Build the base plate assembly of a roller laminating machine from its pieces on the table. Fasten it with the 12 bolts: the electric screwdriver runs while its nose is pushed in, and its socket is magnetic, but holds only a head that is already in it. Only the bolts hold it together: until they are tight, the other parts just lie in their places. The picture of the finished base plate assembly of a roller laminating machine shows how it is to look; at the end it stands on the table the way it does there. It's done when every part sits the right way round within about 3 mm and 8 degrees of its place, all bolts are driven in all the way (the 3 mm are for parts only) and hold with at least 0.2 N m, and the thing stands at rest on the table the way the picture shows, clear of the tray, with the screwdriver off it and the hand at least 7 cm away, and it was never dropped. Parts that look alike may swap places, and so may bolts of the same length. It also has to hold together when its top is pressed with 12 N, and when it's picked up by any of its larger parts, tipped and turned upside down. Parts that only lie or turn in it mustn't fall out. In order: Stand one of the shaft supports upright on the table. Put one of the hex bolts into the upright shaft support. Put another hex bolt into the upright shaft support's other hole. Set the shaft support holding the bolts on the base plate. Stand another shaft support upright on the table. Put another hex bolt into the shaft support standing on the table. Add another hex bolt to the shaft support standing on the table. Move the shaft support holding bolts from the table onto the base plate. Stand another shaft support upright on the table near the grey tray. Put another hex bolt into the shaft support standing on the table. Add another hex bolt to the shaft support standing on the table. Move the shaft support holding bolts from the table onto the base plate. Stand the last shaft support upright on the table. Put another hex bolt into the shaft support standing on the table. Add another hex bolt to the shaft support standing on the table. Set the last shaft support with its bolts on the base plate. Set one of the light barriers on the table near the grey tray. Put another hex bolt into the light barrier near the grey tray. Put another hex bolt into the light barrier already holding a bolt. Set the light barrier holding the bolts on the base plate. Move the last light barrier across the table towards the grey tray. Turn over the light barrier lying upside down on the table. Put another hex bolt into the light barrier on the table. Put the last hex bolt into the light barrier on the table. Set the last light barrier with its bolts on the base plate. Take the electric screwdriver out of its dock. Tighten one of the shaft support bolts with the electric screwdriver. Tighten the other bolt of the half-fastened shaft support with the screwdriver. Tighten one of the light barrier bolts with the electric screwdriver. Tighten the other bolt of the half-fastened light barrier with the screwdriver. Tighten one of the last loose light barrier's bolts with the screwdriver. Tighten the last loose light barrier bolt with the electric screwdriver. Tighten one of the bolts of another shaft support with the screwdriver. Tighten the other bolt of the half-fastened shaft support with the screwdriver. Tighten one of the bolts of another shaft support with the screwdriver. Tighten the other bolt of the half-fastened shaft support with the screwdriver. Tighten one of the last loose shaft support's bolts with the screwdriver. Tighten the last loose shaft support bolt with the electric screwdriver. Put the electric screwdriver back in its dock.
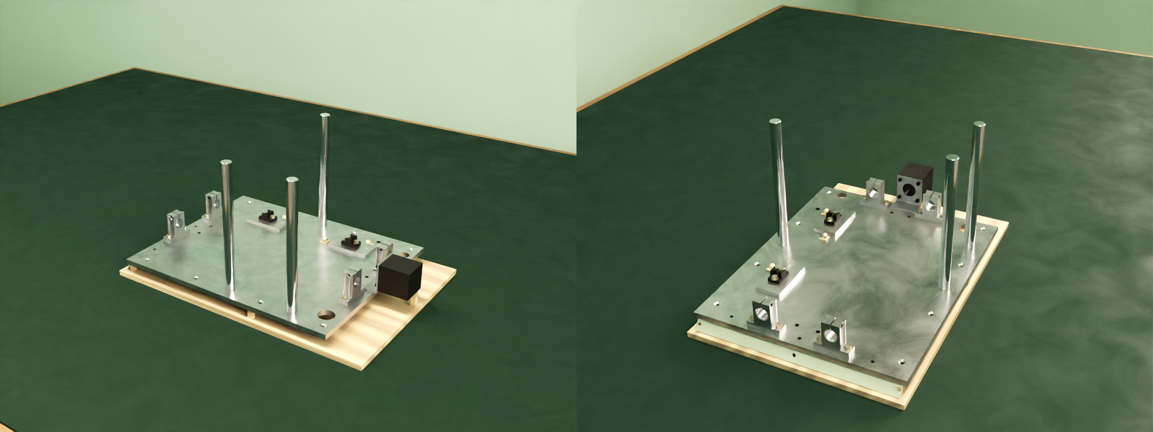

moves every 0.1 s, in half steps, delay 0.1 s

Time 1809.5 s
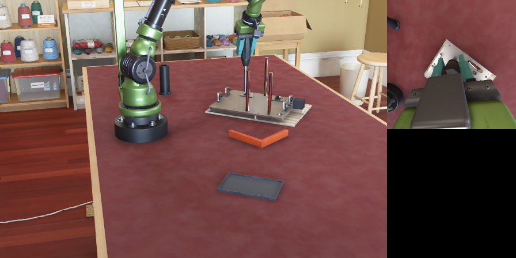C522 R547611708489592537595499532037e490534649

hold
hold
hold
hold
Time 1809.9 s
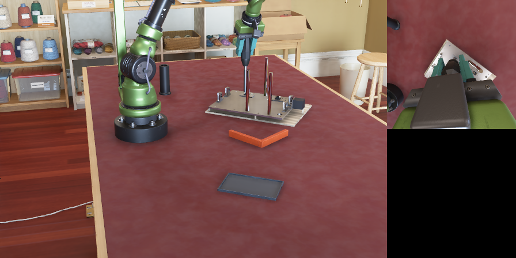C522 R547611708489592537595499532037e490534649

hold
hold
hold
hold
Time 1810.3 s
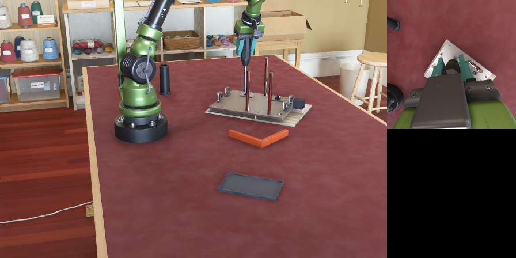C522 R547611708489592537595499532037e490534649

hold
R500502500
hold
hold
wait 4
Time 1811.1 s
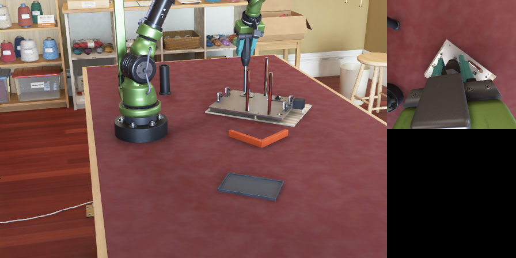C522 R547611708489592537595499532037e490534649

hold
hold
hold
hold
hold
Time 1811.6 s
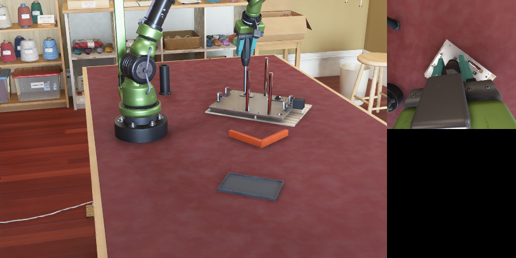C522 R547611708489592537595499532037e490534649

hold
hold
hold
hold
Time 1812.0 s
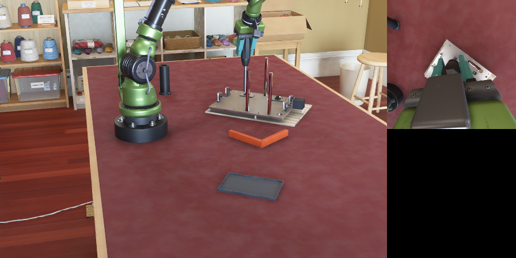C522 R547611708489592537595499532037e490534649

hold
hold
hold
hold
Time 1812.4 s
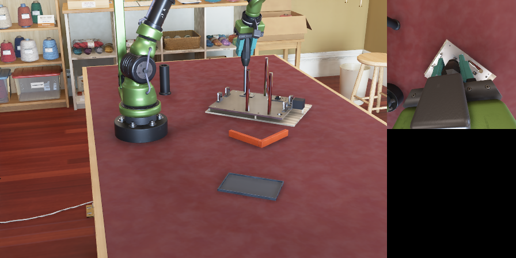C522 R547611708489592537595499532037e490534649

hold
hold
hold
hold
R500498500
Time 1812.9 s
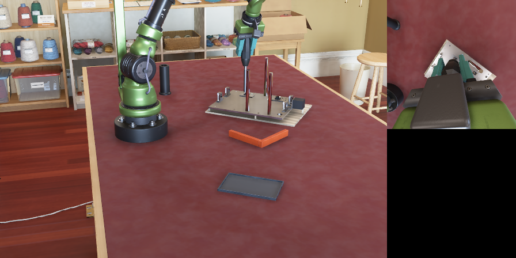C522 R547611708489592537595499532037e490534649

R500492500
R500486500
R500484500
R499486504
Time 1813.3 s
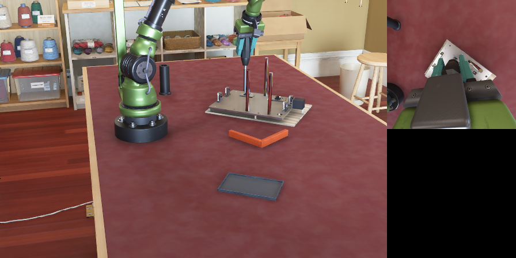C522 R547610707489592537595499532037e490534649

R498490509
R498494512
R497496510
R498496506
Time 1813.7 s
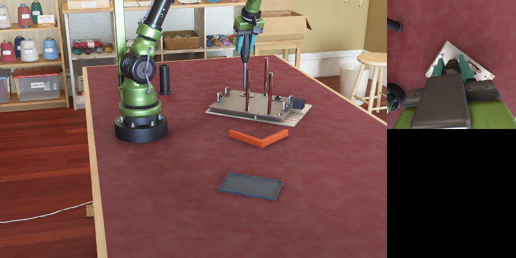C522 R547609709489592537595499531037e489534650

R500496503
hold
hold
hold
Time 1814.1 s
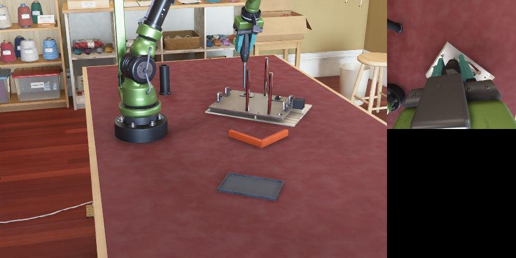C522 R547608710489592537595499532037e489534650

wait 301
R501502496
R502504491
R502506488
R502508488
R502508491
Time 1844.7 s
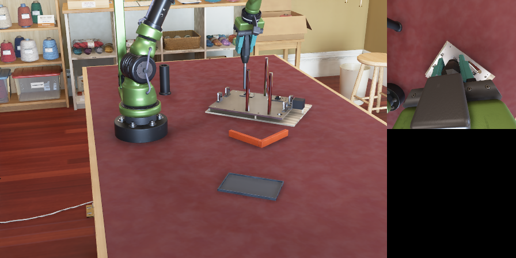C522 R547610708489592537595499532037e490534649

R502504494
R501502496
R500502497
R498502499
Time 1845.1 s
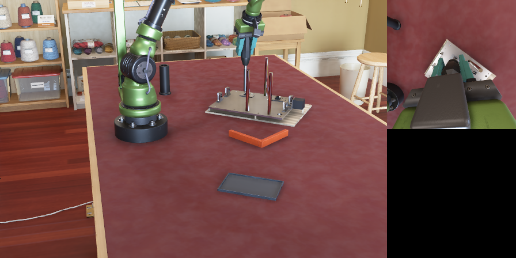C522 R547611707489592537595499532037e490534649

R498502499
hold
R501500498
R502500501
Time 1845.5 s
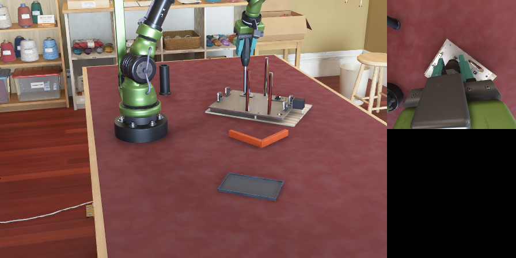C522 R547611707489592537595499532037e490534649

hold
R499500502
R499500502
hold
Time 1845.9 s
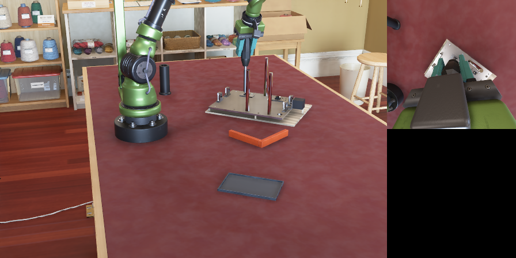C522 R547611707489592537595499532037e490534649

hold
hold
R500500503
hold
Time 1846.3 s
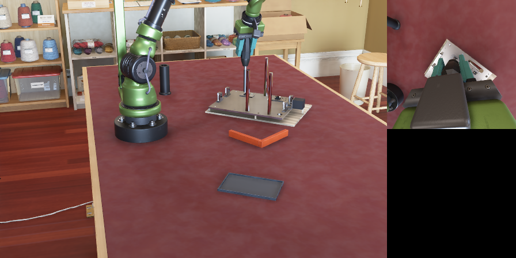C522 R547611707489592537595499532037e490534649

R502500501
R502500501
hold
hold
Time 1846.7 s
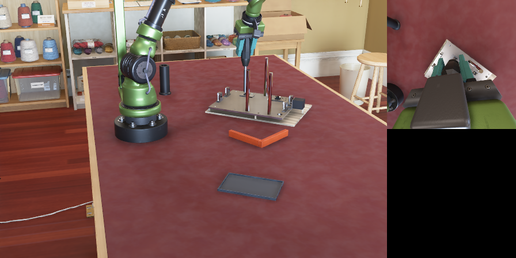C522 R547612708488592537595499532037e490534650

R500500500
R500502500
hold
hold
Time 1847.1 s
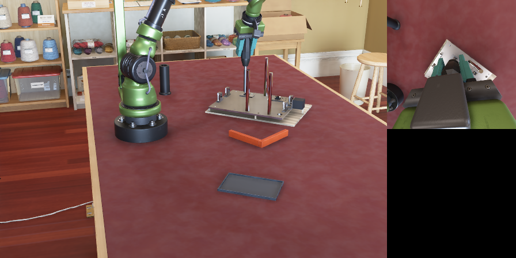C522 R547612708489592537595499532037e490534649

hold
hold
hold
hold
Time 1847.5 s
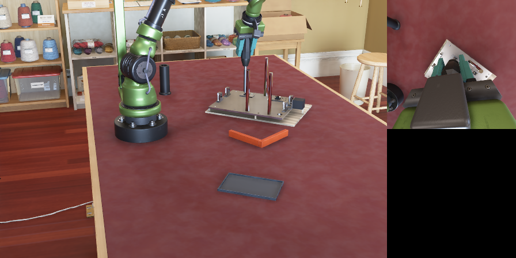C522 R547612708489592537595499532037e490534649

hold
hold
hold
hold
hold
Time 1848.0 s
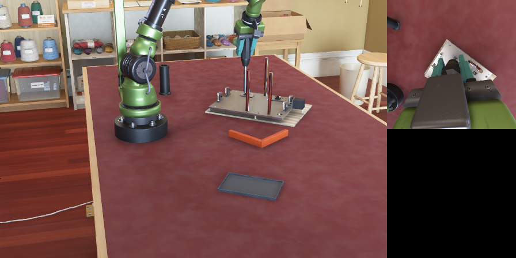C522 R547612708489592537595499532037e490534649

hold
hold
hold
hold
hold
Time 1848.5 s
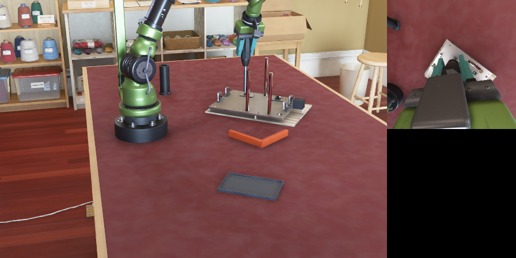C522 R547612708489592537595499532037e490534649

hold
hold
hold
hold
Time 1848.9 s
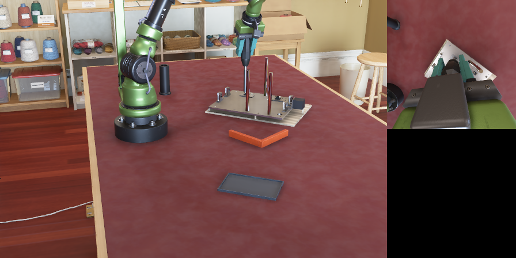C522 R547612708489592537595499532037e490534649

hold
hold
hold
R500500500
R500496500500498500500
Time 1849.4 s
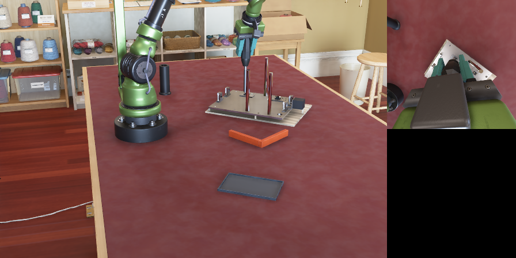C522 R547612708489592537595499532037e490534649

R498496499500486500500
R497496497501472498500
R497498497501464498500
R495498496500462500500
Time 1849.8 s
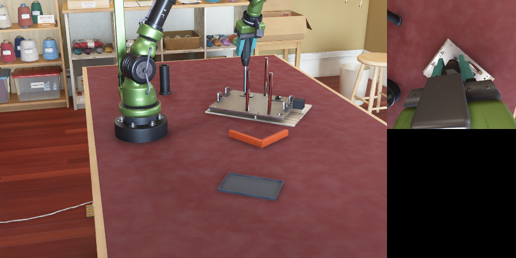C522 R547611707484592535590499544037e492535650

R495496496500462500500
R498498496500464500500
R500500497500478500500
R498500499500492500500
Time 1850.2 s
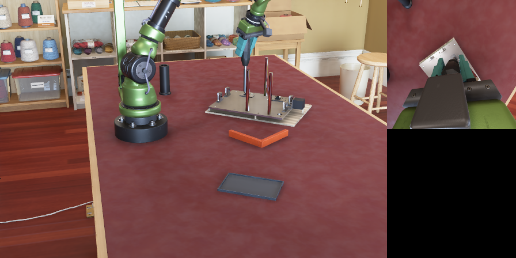C522 R546611706475592529575499566037e496538651

hold
R498500499
R500500500
hold
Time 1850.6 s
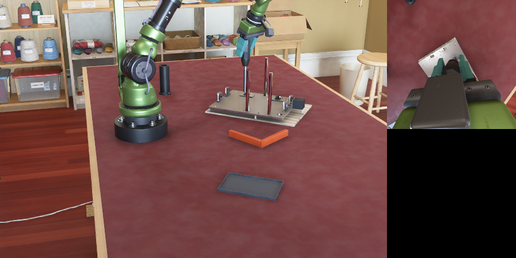C522 R546611706475592529574499567037e496538651

hold
R499500502
hold
hold
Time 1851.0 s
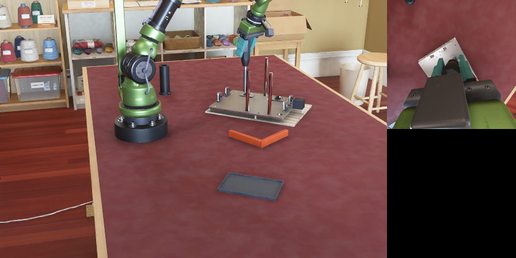C522 R546611706475592529574499567037e496538651

hold
hold
hold
R502500501
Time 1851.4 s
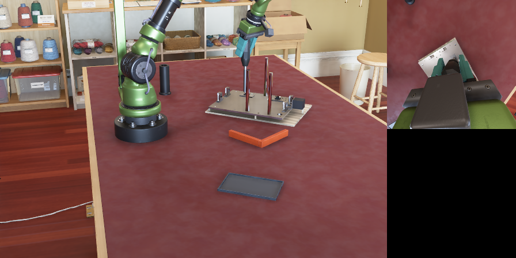C522 R546611706475592529574499567037e496538651

hold
R502500501
R500500503
hold
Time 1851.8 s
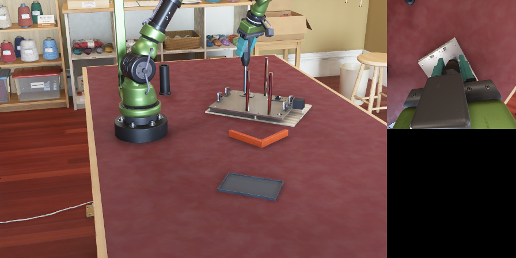C522 R546611707475592529574499567037e496538652

hold
hold
R500502500
hold
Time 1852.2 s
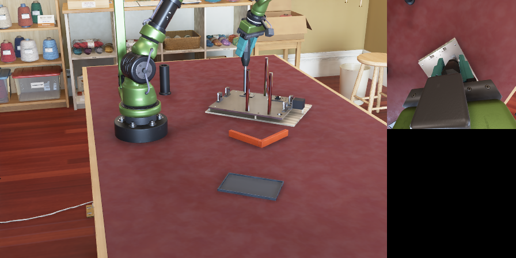C522 R546611707475592529574499567037e496538652

hold
hold
hold
hold
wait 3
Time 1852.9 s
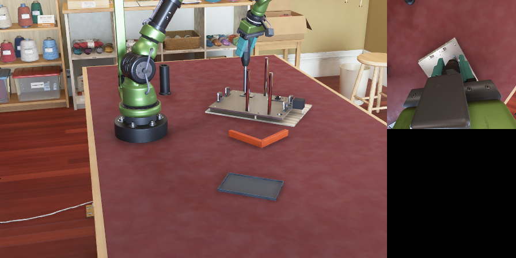C522 R546612707475592529574499567037e496538652

hold
hold
hold
hold
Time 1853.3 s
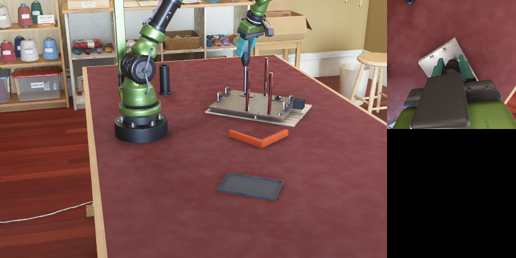C522 R546612707475592529574499567037e496538652

hold
hold
hold
hold
hold
